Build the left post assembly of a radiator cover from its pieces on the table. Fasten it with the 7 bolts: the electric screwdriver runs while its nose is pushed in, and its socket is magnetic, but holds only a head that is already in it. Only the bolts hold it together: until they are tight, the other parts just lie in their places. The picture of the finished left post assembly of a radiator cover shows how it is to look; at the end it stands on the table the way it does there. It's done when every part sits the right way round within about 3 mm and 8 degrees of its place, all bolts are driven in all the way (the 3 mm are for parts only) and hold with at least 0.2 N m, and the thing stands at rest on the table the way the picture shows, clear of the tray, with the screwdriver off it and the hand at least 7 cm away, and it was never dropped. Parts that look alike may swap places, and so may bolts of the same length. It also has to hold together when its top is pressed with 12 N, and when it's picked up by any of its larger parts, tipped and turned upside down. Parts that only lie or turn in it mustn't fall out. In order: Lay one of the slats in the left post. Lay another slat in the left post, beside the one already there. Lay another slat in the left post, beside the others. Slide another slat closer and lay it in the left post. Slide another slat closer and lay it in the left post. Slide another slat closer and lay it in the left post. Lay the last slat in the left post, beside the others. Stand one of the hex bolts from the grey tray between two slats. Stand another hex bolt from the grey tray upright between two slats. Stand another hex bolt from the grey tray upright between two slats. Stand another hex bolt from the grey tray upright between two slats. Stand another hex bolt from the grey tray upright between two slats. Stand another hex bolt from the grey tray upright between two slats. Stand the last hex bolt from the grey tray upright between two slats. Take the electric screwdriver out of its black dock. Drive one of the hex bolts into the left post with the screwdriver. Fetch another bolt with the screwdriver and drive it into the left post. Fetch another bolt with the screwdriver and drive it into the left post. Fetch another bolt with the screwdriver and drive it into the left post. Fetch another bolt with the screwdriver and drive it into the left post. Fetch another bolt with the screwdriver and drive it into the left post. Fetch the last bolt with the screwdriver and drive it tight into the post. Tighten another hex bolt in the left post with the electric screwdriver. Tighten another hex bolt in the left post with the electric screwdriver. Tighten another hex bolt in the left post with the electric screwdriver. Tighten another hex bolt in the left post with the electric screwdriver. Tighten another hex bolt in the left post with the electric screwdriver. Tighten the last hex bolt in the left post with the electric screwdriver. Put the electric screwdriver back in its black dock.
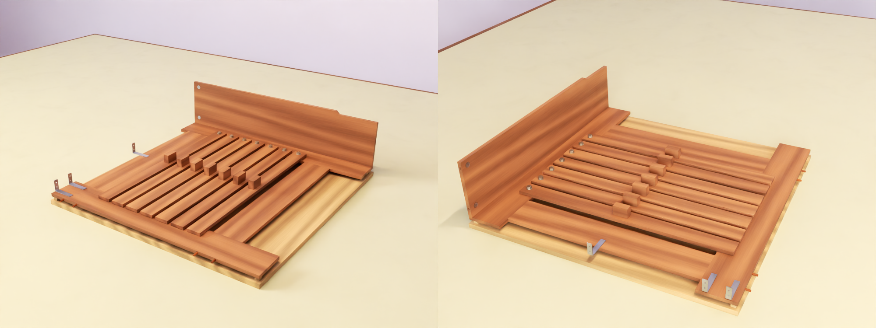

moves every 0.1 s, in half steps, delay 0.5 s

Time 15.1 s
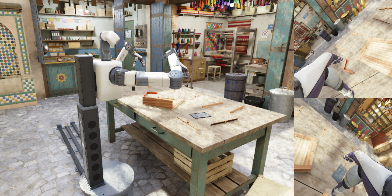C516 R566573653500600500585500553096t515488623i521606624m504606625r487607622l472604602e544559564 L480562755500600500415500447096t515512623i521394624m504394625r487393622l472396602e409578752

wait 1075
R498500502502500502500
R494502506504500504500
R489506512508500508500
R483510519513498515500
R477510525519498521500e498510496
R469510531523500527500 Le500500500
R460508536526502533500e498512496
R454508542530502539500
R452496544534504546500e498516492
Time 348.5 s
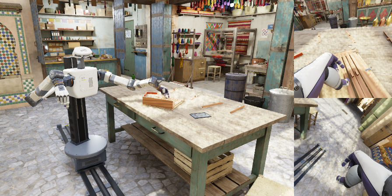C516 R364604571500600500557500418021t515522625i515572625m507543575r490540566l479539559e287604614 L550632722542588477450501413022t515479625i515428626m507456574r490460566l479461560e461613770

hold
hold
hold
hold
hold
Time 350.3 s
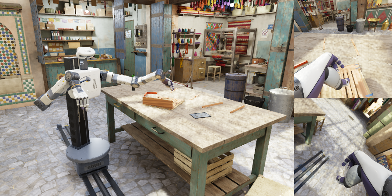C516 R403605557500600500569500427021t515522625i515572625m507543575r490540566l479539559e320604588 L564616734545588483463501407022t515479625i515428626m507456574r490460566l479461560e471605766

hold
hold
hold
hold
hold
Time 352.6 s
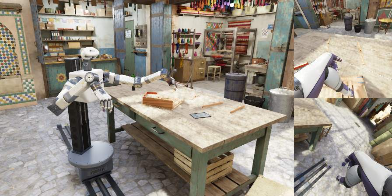C516 R436604548500600500578500437021t515522625i515572625m507543575r490540566l479539559e350604568 L573616744547588489476501403070t515511623i515395624m507456575r490460566l479461560e477605764

hold
L500500504502502500500t500494502i500507502
L499502512504506502500t500489502i500512503m500500499r500500499l500500499
L501504524508514504500t500483503i500517504m500500497r500500497l500500497
L502506536514520507500t501475502i501524503
L502508546518526509500t501478501i501521501m500500497r500500497l501500497
L502510550520530509500t501476499i502524498m500500497r500500497l501500498
L502510552520532509500t501489499i501510498m500500497l501499498
L501510554520530509500t501487496i501512496m500500497r500500497l500500498
L501510554520530509500t500494496i500504496m500500497l500500498
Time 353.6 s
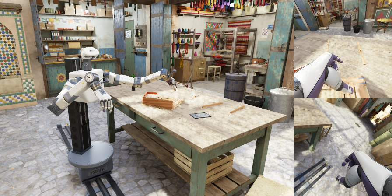C516 R436604548500600500578500437021t515522625i515572625m507543575r490540566l479539559e350604568 L573617747545589490471503404055t515501625i515406627m507456573r490460565l479461559e476606767

L499508554520530509500t501491496i501508496m500500497r500499497l500500498
L500510552520530509500t500501499i500498499m500500497l500499498
L500508552520530509500t500497499i500502499m500500497r499499498l500499498
L500508552519532511500t500504501i500496501m500500497r499499498l500499498
L499510554519530511500t500498499i500502499m500499498
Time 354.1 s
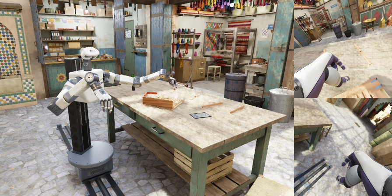C516 R436604548500600500578500437021t515522625i515572625m507543575r490540566l479539559e350604568 L573619760536593495447516416011t516472625i517435626m507456568r490460560l480460555e473607779

L501510554520530509500t500503500i500497500m500499498r500499498l500499499e480488541
L501510554522530509500t500497499i500503499m500499499r500499499
L499510554522530509500t500503501i500497501m500499499r500499499l500499499
L500512552520530509500t500497499i500503499r500499500
L500510552520530509500t500503500i500497500r500499499
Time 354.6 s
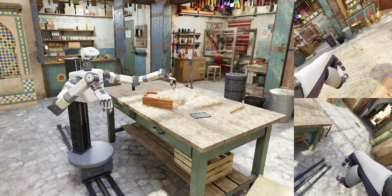C516 R436604548500600500578500437021t515522625i515572625m507543575r490540566l479539559e350604568 L573622774527596504425523438003t517466622i517440622m507456564r490459557l479459551e469607791

L500510552522528509500t500497499i500503499r500499500
L500508552522528509500t500503501i500497501
L500510550522530509500t500497499i500503499
L499510554524530509500t500503501i500497501
L500510552524530507500t500497499i500503499
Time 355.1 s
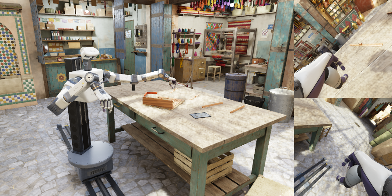C516 R436604548500600500578500437021t515522625i515572625m507543575r490540566l479539559e350604568 L573625788521597516410525465005t517467622i517439622m507454562r490457555l478458550e464604800

L501510554522528507500t501497499m500501501l500500501
L500510552522528509500t501496499i501504498
L500510552522528509500
L498512552524528509500
L497516554524530509500
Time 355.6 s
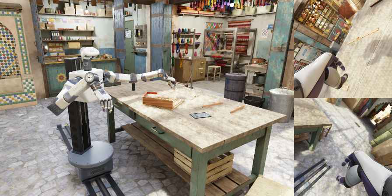C516 R436604548500600500578500437021t515522625i515572625m507543575r490540566l479539559e350604568 L572627802518594530402521495004t517466621i517440622m507454562r490457555l478458550e460603806

L497522554522530509500i500499500
L500532548520526507500
L500546534516518505500
L501552520510512504500
L500546508
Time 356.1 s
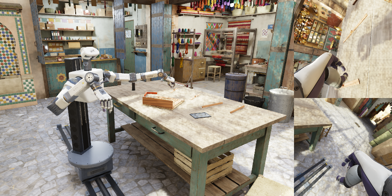C516 R436604548500600500578500437021t515522625i515572625m507543575r490540566l479539559e350604568 L572630816520588543403511523000t517463620i518443620m507455562r490456555l478458551e458601808

L500530502
L500514500
hold
hold
hold
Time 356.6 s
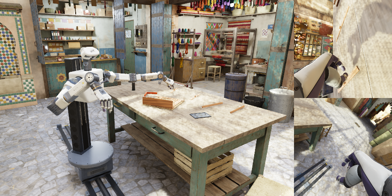C516 R436604548500600500578500437021t515522625i515572625m507543575r490540566l479539559e350604568 L572638827524582552409501542000t517463620i518442620m507455562r490456555l478458551e458602808

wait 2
Lt499503501i499497501m500500501r500501501
Lt499516505i498482507m500501505r500501502l501502503
Lt498539505i497465506m500499507r500501505l501502506
Lt498544501i498459501m500501509r500502509
Lm500501507l500501503
Lt500515497l500500502
Ll500500502
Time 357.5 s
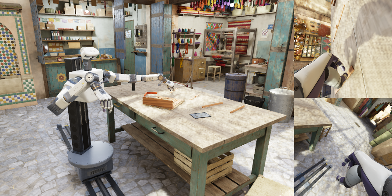C516 R436604548500600500578500437021t515522625i515572625m507543575r490540566l479539559e350604568 L572643827524582552410499543000t517463621i518441620m507455563r490457556l478458551e458604808

Lr500500501
hold
Ll500500501
Lt499485501i500510501l501501501
Lt499484500i500512501
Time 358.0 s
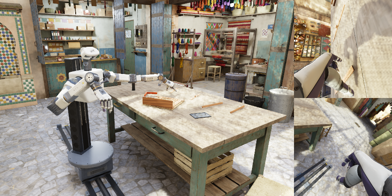C516 R436604548500600500578500437021t515522625i515572625m507543575r490540566l479539559e350604568 L572643827524582552410499543070t515511624i515396624m507457574r490459565l478460557e458604808

Lt500486497i500513499
Lt500490492i500513489
Lt501488485i501514483
Lt501490486i501510485
Lt501489491i501509493
Lt500495496i500503498
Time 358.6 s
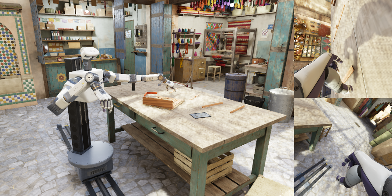C516 R436604548500600500578500437021t515522625i515572625m507543575r490540566l479539559e350604568 L572643827524582552410499543051t515498624i515406625m507457574r490459566l479461559e458604808

Lt500490497i501508498m500500498r500500498l500500499
Lt501486495i502512495m500500497r500500497l500500497
Lt502483494i503516493m500500497
Lt502488496i502511496m500500497r500500497l501500497
Lt500509504i498492505m500500502r500500502l500500502
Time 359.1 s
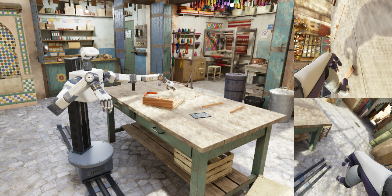C516 R436604548500600500578500437021t515522625i515572625m507543575r490540566l479539559e350604568 L572643827524582552410499543025t516481607i516426608m507457574r490459566l479461559e458604808

Lt499513505i498489505r500500502l500500502
Li498490504
Lm500500502r500500502l500500502
hold
hold
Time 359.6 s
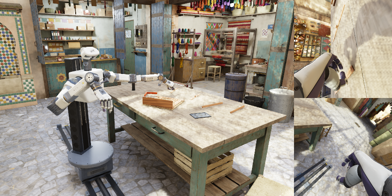C516 R436604548500600500578500437021t515522625i515572625m507543575r490540566l479539559e350604568 L572643827524582552410499543000t518463601i519442602m507457570r490460562l479461556e458604808

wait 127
L500502500
L500512498
L500520496
L500528496502500498500
L500530498
L500526500500500500500
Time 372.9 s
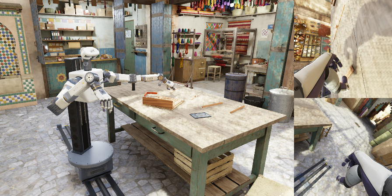C516 R436604548500600500578500437021t515522625i515572625m507543575r490540566l479539559e350604568 L572643827524582552410499543018t517476606i517430607m507457574r490460566l479461560e458604808

L500516500
L500510498
hold
hold
hold
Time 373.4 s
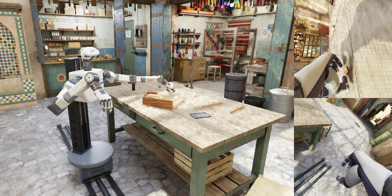C516 R436604548500600500578500437021t515522625i515572625m507543575r490540566l479539559e350604568 L572649827525581553410500543018t517476606i517430607m507457574r490460566l479461560e458606808

hold
Li500499501
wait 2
Lt501495500i501504500
L500502500
L500500500i501505500
Li500505500
Lt500499500i500504500
Lt500499500i500505500
Lt500497500i501505500
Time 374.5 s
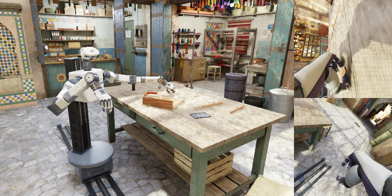C516 R436604548500600500578500437021t515522625i515572625m507543575r490540566l479539559e350604568 L572650827525582552410500543017t517476606i517430608m507457574r490460566l479461560e458607807

Lt500497500
Lt500496500i500505500
Lt500501500i500501500
Lt500498499i500502499m500500499r500500498l500500499
Lt501497498i501503498m500500497r500500497l501500497
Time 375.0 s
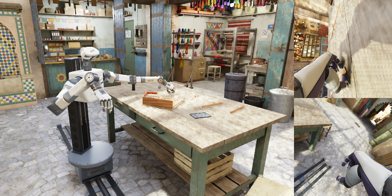C516 R436604548500600500578500437021t515522625i515572625m507543575r490540566l479539559e350604568 L572650827525582552410500543009t517471606i518437607m507457574r490460566l479461560e458607807

Lt501496498i501504498
Lm500500497r500500497l501500497
Lm500500497r500500497l500500497
Lm500500497
Lm500500497r499500497l500500498
Lm500500497l500499498
Lm500500497r500499498
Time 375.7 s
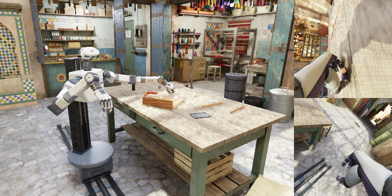C516 R436604548500600500578500437021t515522625i515572625m507543575r490540566l479539559e350604568 L572650827525581552410500543005t518468607i518440608m507457572r491460564l479461557e458607807

Lm500499498r500499498l500499499
Lm500499498l500499499
Lt500497498r500499499
hold
Lr500499499
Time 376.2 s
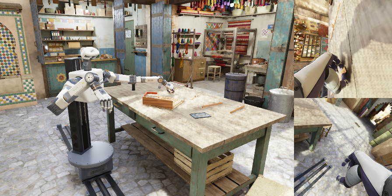C516 R436604548500600500578500437021t515522625i515572625m507543575r490540566l479539559e350604568 L572650827525582552410500543005t518468607i518440608m507457566r490460559l479460553e458607807

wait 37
L496500492
L491498478
L484496463e479492527
L478496455
L472498449
L471500441
L469500438
L469500436
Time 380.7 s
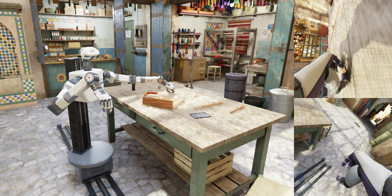C516 R436604548500600500578500437021t515522625i515572625m507543575r490540566l479539559e350604568 L571650824525582552410500543005t517468607i518440608m507456564r490458557l478459552e457607809

L469500436
L467502436
L469500438
L469500436
L471500441
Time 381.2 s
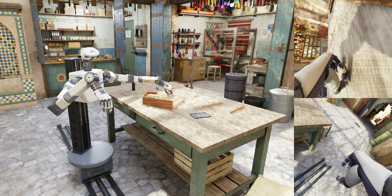C516 R436604548500600500578500437021t515522625i515572625m507543575r490540566l479539559e350605568 L565649812525581552410500543005t518468607i518440608m507456564r490458557l478459552e451605815

L476502449
L482504461
L485504471
L491504482
L494502490
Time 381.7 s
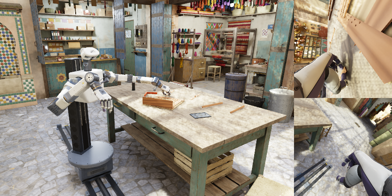C516 R436604548500600500578500437021t515522625i515572625m507543575r490540566l479539559e350605568 L556649794525581552410500543005t518468606i518440608m507456564r490458557l478459552e449605817

hold
Li501505498
hold
hold
Lt500498499i500504498
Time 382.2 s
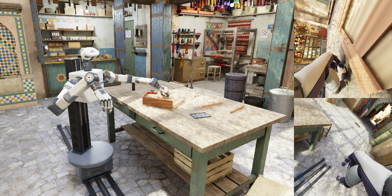C516 R436604548500600500578500437021t515522625i515572625m507543575r490540566l479539559e350605568 L552650785525581552410500543005t517468606i518440608m507456564r490458557l478459552e449606817

L502504500t500499500i500501500
Lt500501500i500499500
Lt500504500i500496500
L502500502t500506500i500494500
L502494502t500509500i499489500m500501504r500501504l500501503
L502488502t499506500i498489500m500500506
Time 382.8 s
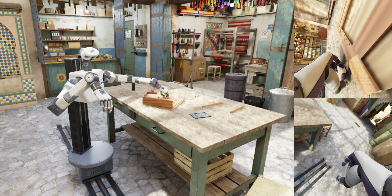C516 R436604548500600500578500437021t515522625i515572625m507543575r490540566l479539559e350605568 L551650784525581552410500543005t517468607i518440608m507456564r490458557l478459552e449606817

L500480500t500503500i499495500m500500506
L500474500i499500500m499500506r500500502l500500502
L500466500i500502500r500500502
L500464500t500499500l500500502
L500476500m500500501r500500502
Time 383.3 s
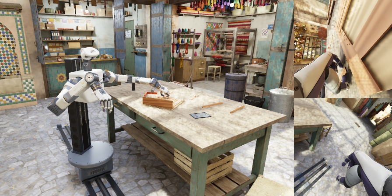C516 R436604548500600500578500437021t515522625i515572625m507543575r490540566l479539559e350605568 L552649784525582552410500543017t517476607i518431608m507456566r490459559l478460554e449606816

Lr500500502l500500502
Lr500500502
Lr500501502l501501502
hold
hold
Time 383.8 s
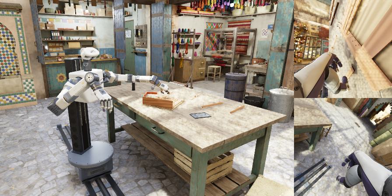C516 R436604548500600500578500437021t515522625i515572625m507543575r490540566l479539559e350605568 L552642784525581552410500543019t517477607i517429608m506456574r490459563l478460557e450605817

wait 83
L500496500
L500478500
L500456500
L498434500
L498422500
L500420500
L502428500e510480492
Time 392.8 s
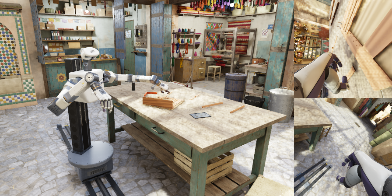C516 R436604548500600500578500437021t515522625i515572625m507543575r490540566l479539559e350605568 L551641784525581552410500543018t517476607i517429608m506457574r490460566l479461559e450604817

L502446500
L500464500
L500484500
hold
hold
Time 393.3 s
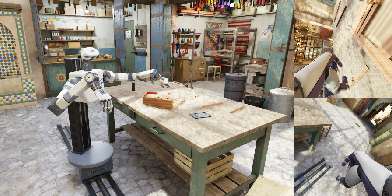C516 R436604548500600500578500437021t515522625i515572625m507543575r490540566l479539559e350605568 L551623784525581552410500543018t517476607i517429608m506457574r490460566l479461559e451601816

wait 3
L500500500
B506496500
B517488500
B530479500
B539474499
B539473499
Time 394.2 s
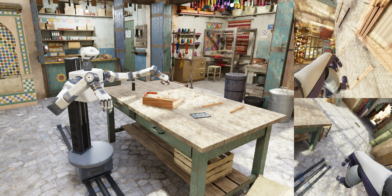C516 R436604548500600500578500437021t515522625i515572625m507543575r490540566l479539559e350604568 L552617784525581552410500543018t517476607i517429608m506457574r490460566l479461559e453599815

B533477500
B521486500
hold
hold
hold
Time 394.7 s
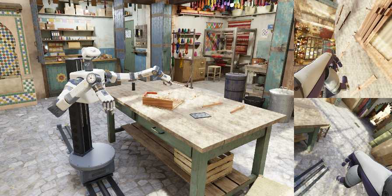C516 R443604537500600500577500437021t515522625i515572625m507543575r490540566l479539559e357604557 L559617773525581552410500543018t517476607i517429608m506457574r490460566l479461559e460599803

hold
hold
hold
hold
hold
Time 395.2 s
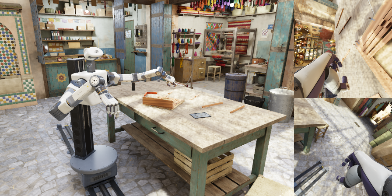C516 R449604526500600500577500437021t515522625i515572625m507543575r490540566l479539559e363604547 L565617762525581552410500543018t517476607i517429608m506457574r490460566l479461559e466599793

hold
hold
hold
hold
Lt500501500i500500501
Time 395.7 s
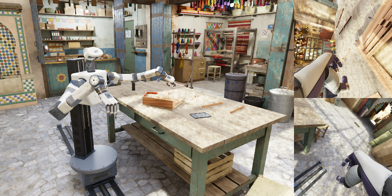C516 R449604527500600500577500437021t515522625i515572625m507543575r490540566l479539559e362604547 L565617763525581552410500543018t517476607i517429608m506457574r490460566l479461559e466599793

Lt501504506i499494508
Lt502515515i498482516
Lt501526517i498471514
Lt498529510i500477507
Lt497521502
Li501494499
hold
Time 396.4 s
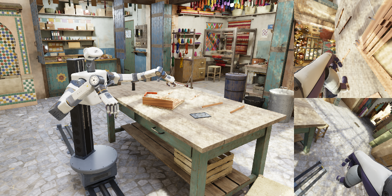C516 R449604527500600500577500437021t515522625i515572625m507543575r490540566l479539559e362604547 L565617763525581552410500543021t517478608i516428611m506457574r490460566l479461559e466599793

hold
Lt499501500
hold
hold
Lt500497501i500501501
L500502504500496500500t500494502i500504501
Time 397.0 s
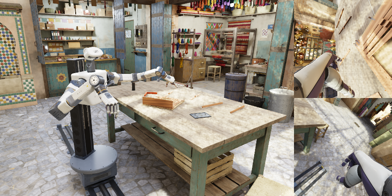C516 R449604527500600500577500437021t515522625i515572625m507543575r490540566l479539559e362604547 L565617763525581552410500543071t516512623i515394624m506457574r490460566l479461559e466599793

L502502508498492500500t500484504i500514504m500500498r500500498l500500498
L501506516496484500500t500473503i500525504m500500497r500500497
L501508526492476498500t501465500i501534502m500500497l501500497
L500510534492470498500t501479500i501520501m500500497r500500497l501499497
L502510538490466498500t501483497i501511499l501500498
L502510538490464498500t500494498i500499499l500500499
L502512538490462498500t500502499i499492499m500500502r500500502l500500502
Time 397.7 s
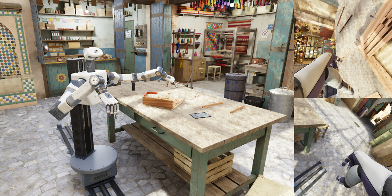C516 R449604527500600500577500437021t515522625i515572625m507543575r490540566l479539559e362604547 L565617764523582552408501540057t515502626i515403626m506456573r490460565l479461558e466599793

L500512538492464498500t499505499i498492498m500500504l500500503
L502512540492464498500t499513500i498487498m500500505l500500503
L502510540490464498500t499504500i499498498m500500502r500500502
L502510538490464498500t500507500i500494499m500500501r500500502l500500502
L502512538492464498500t500505500i500496499
